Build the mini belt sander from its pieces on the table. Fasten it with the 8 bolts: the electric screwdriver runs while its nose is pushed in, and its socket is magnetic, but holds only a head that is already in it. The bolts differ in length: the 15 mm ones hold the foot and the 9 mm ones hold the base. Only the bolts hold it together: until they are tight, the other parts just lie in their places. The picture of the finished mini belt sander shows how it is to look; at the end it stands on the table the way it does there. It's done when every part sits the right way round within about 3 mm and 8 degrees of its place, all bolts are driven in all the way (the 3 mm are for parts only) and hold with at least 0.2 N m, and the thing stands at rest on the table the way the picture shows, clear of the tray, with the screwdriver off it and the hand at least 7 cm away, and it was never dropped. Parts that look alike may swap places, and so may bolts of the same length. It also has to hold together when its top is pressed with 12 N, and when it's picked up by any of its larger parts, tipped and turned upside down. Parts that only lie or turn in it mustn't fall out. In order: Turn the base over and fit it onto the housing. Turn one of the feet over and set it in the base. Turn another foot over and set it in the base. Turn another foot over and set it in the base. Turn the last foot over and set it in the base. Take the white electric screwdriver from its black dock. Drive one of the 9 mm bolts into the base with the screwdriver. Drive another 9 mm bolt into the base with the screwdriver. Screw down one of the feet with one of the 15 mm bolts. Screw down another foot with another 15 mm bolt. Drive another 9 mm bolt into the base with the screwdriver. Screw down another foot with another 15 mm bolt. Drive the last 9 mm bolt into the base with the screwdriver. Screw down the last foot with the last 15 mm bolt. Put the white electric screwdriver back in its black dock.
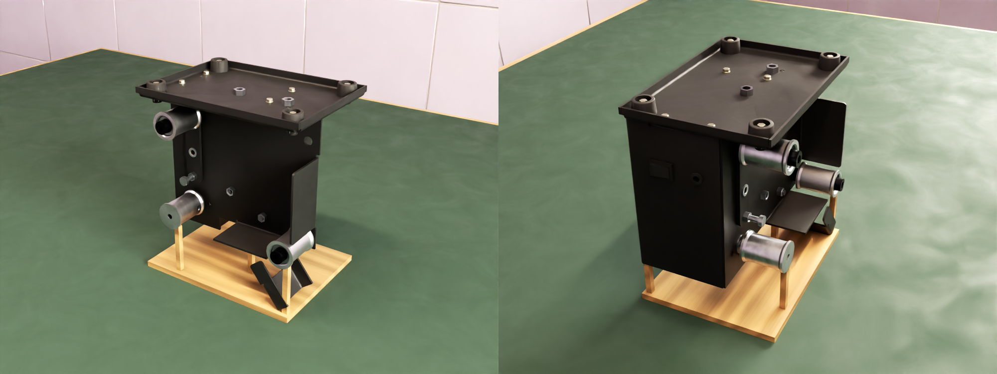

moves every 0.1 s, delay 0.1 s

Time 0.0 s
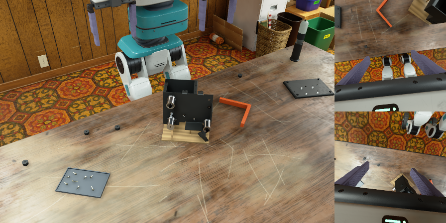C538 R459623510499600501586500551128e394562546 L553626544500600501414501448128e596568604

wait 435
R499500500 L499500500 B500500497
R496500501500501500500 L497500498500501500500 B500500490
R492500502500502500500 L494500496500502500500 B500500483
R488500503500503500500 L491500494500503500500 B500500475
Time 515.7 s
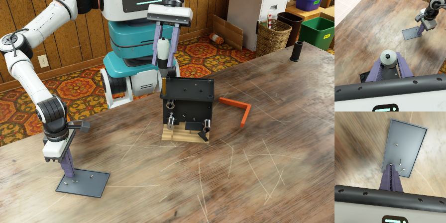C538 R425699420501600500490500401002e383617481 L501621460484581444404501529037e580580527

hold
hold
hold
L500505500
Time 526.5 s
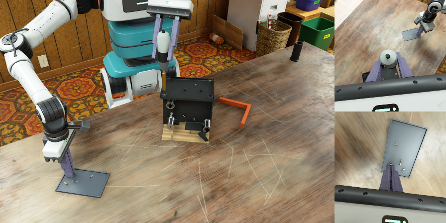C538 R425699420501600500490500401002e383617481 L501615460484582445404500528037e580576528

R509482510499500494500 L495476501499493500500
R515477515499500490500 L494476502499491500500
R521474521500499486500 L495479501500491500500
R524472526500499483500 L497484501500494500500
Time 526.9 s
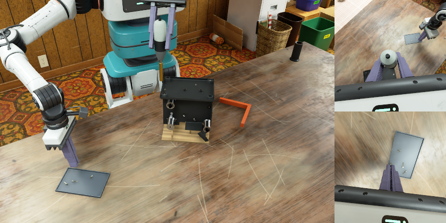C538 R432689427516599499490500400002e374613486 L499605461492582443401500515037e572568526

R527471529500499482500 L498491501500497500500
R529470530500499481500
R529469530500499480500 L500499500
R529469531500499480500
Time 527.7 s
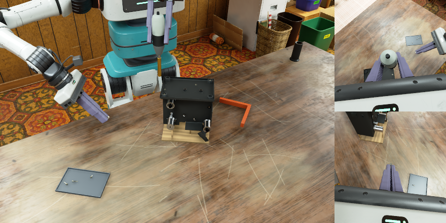C538 R456664451563577497493502400002e358604502 L498602461493582443401500512037e571567526

R543477516499499481500
R545479514499499481500
R545480513499499480500
R545480513499499480500e508511491
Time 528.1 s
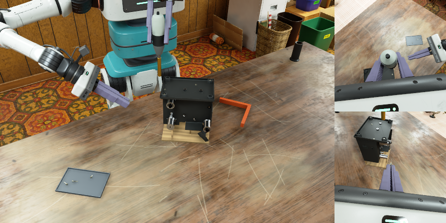C538 R478653459585553498496503400002e359607502 L498602461494582443401500512037e571567526

R544479513499499482500
R541479510499499484500
R533482508499500486500
R524484506499500489500
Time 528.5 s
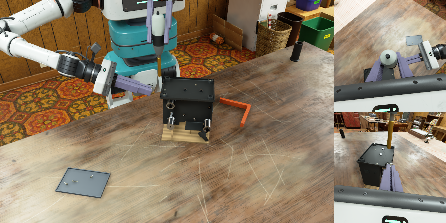C538 R495644463595530499498503400002e364614497 L498603461494582443401500512037e571566526

R515488505499500493500
R508492503500500496500
R503496502
hold
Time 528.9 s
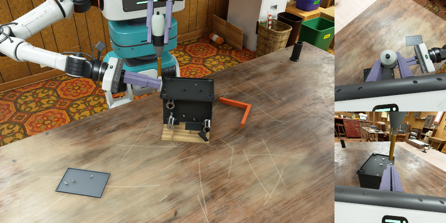C538 R499640465597523498498503400002e365617496 L498603461494582443401500512037e571566526

hold
R500500500
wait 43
L501500500
L501503499
L501505499
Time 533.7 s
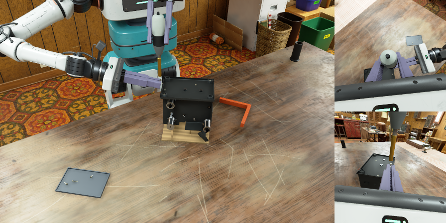C538 R499640465597523499498503400002e365617496 L498603461494582443401500512037e571566526

R500499500 L502504499
L502503499
L501502500
hold
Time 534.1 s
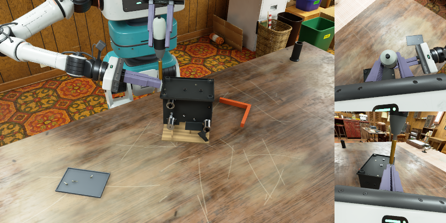C538 R500640465597523499498503400002e365617496 L499605460494582443401500512037e572568526

hold
L500500501
L499500500
L500501500
hold
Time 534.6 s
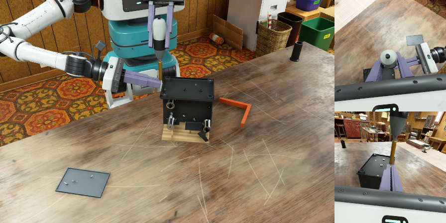C538 R499640465597523499498503400002e365617496 L499606460494582443401501512037e572568525

L500500500
L500500500
L500501501
hold
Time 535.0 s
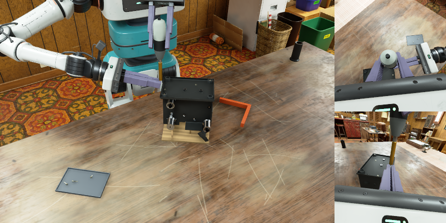C538 R499640465597523498498503400002e365617496 L499606460494582443401500512037e572568525

hold
L500500500
hold
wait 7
R500499500500500499500
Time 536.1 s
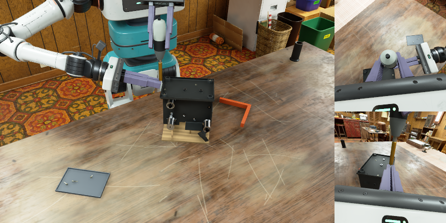C538 R499640465597524499498503400002e365616496 L499606460494582443401500512037e572568525

hold
hold
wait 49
R500499500500500500514
R500499500500500500510
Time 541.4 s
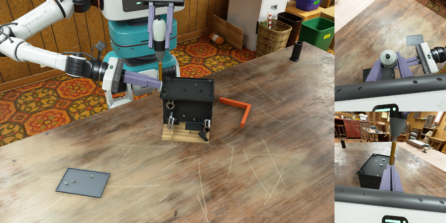C538 R499640465597523499498503400002e365617496 L499606460494582443401500512037e572568525

hold
hold
hold
R500501501
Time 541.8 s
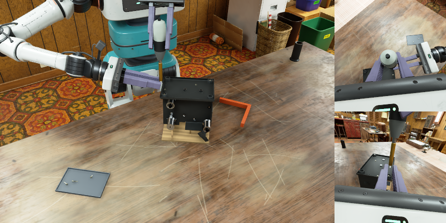C538 R499640465597523499498503400012e365617496 L499607460494582443401500512037e572569525

hold
R498500501
R495499501
R491500499500500501500
R486501497501500503500 L501499501
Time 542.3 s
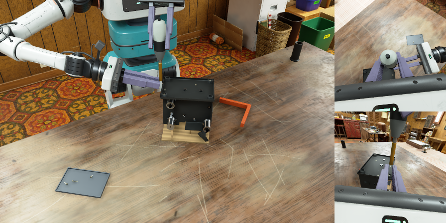C538 R498640465597523499498503400012e365616497 L499607460494582443401500512037e572569525

R480506493502502507500 L505500502
R476510488503503510500 L509501503
R475515484504503513500 L515503504e514502509
R474519481505503516500 L520505505
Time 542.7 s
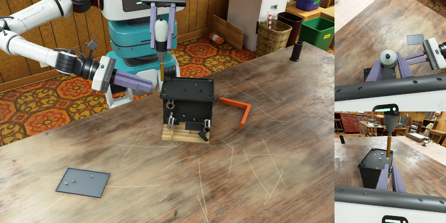C538 R490642462595532497495505400012e361611500 L501607461494582443401500512037e574569526

R474521480505504517500 L525506506
R474522480505505518500 L527506507
R474523479505505518500 L528507508
R473523479505504518500 L528507507
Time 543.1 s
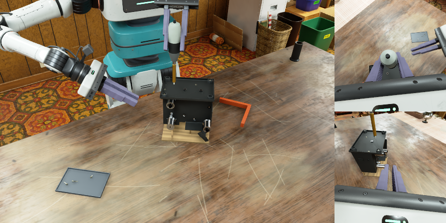C538 R479651453583555495487510401012e361608499 L511610463493582442401500512037e583572532

R472523479505504518500 L527508506
R473522479505504518500e511499486 L525508506
R473521480505505518500 L520509506
R473521480505505519500 L516510505e513505513
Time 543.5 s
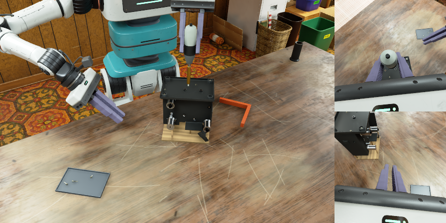C538 R465663442562578496476514404012e366608492 L524614467493582442401500512037e594578541

R473521480506504519500 L510509503
R473519480505504518500 L505507501
R472519481505505518500 L502505500
R472519481505505518500 L500502501
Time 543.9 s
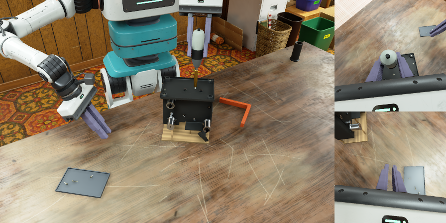C538 R455671435541591499467514406012e372608487 L528618468494582443401500512037e596579543

R472519481505504518500 L500500501
R471519481505504518500
R471518481505504518500
R472517482505504518500
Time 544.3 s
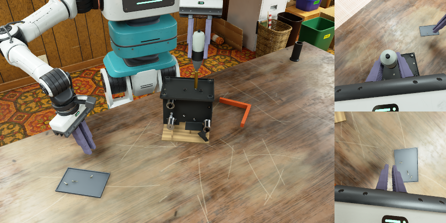C538 R442679426516599505458511410012e383609479 L528619468494582443401500511037e597580543

R472517481504504518500
R472517481504504518500
R475517482504504517500
R479518484503503515500
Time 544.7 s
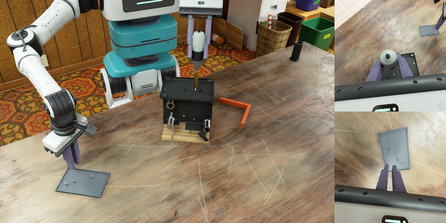C538 R428687417486598514448505414012e402611471 L528619468494582443401500511037e597580543

R484517488502502511500
R489516492501501507500
R494513496500500504500
R498508499
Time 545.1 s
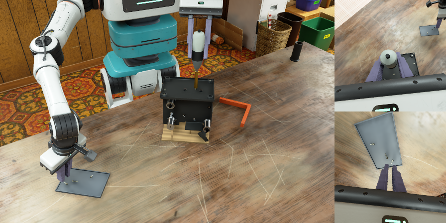C538 R422694412473594519445501416012e416614469 L528619468494582443401500512037e597580543

R500504499
hold
R501501500500500500500
hold
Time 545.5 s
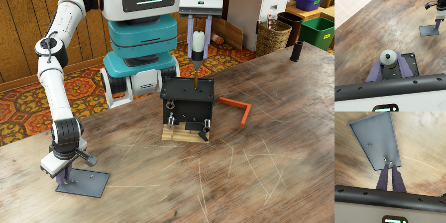C538 R422696412472594518446500416012e416615469 L528619468494582443401500512037e597580543

hold
hold
hold
hold
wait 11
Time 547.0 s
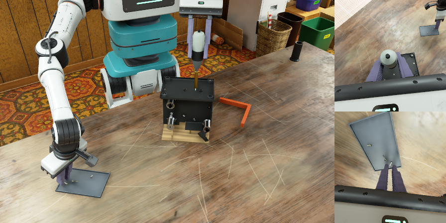C538 R422696412472594518445500416012e416615469 L528619468494582443401500512037e597580543

hold
hold
hold
hold
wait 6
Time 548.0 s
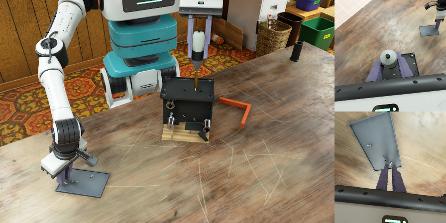C538 R422696412472594518446500416012e416615469 L528619468494582443401500512037e597580543

hold
hold
hold
hold
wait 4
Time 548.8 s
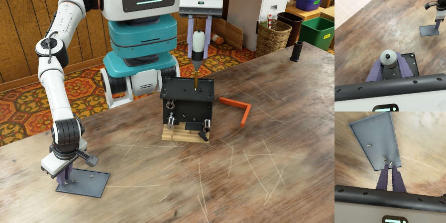C538 R422696412472594518446500416012e416615469 L528619468494582443401500512037e597580543

hold
hold
hold
hold
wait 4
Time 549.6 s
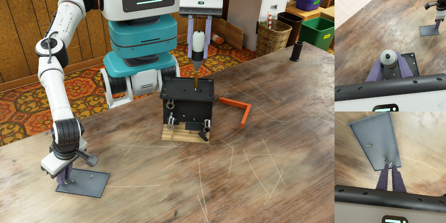C538 R422696412472594518446500416012e416615469 L528619468494582443401500512037e597580543

hold
hold
hold
hold
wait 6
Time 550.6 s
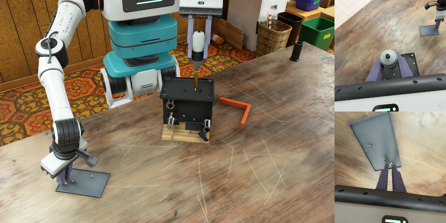C538 R422696412472594518446500416012e416615469 L528619468494582443401500512037e597580543

hold
hold
hold
hold
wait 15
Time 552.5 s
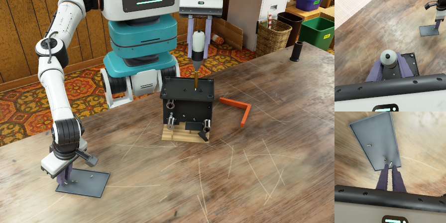C538 R422696412472594518446500416012e416615469 L528619468494582443401500512037e597580543

hold
hold
hold
hold
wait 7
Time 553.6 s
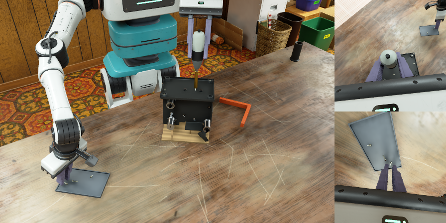C538 R422696412472594518446500416012e416615469 L528619468494582443401500512037e597580543

hold
hold
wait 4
L500500500
R500501500 L500502500
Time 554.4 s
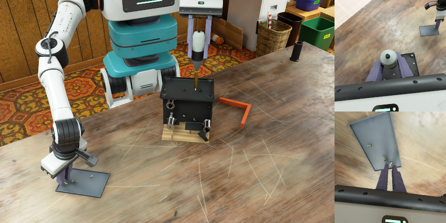C538 R422696412472594518446500416012e416615469 L528619468494582443401500512037e597580543

R500503500 L500502500
R500505500 L501501500
R499505500 L501501500
R499504501
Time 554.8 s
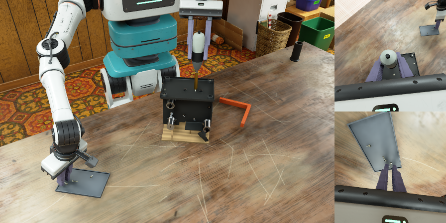C538 R422698412472594518445500416012e418616469 L529620467494582443401500512037e597581543

hold
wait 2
R500500500500500500488
L500500500
hold
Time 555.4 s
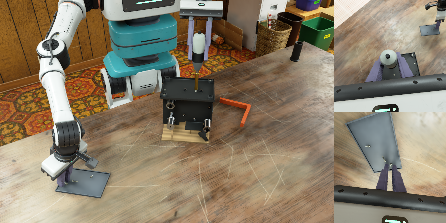C538 R421698412472594518445500416012e417616469 L529620467494582443401500512037e597581543

hold
hold
R500500500
hold
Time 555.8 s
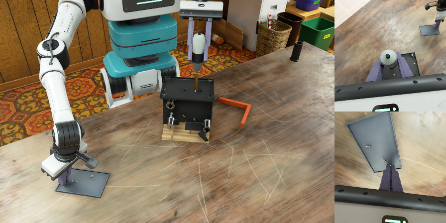C538 R421698412472594518446500416002e417616469 L529621467493582443401500512037e597581543

L500500501
hold
hold
hold
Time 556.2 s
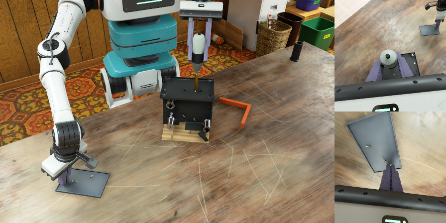C538 R421698412472594518446500416002e417616469 L529621467493582443401500512037e597581543

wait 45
R500499500 L500500501
R500497500 L500502501
R501494501 L500503501
R503491501499500498500 L500504501
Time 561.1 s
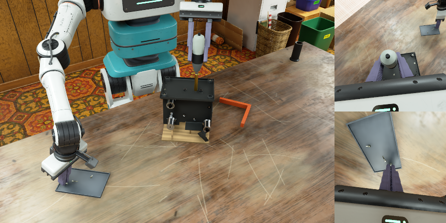C538 R422697412472594518446500416002e416615469 L529622468493581442401500512037e597582543

R506488503498500496500 L500505500
R512486505497500494500 L500506500
R518484507496499492500 L500506500
R524484509495499490500
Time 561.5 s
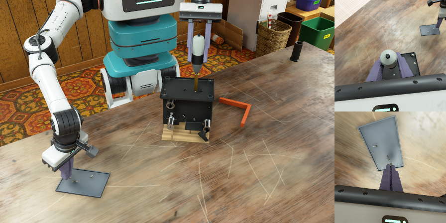C538 R427691414480597513446500416002e405612470 L528622468494581442401500512037e597582543

R527485511495499488500
R529484512494499487500
R530484513494498487500
R529484513494498487500 L500505500
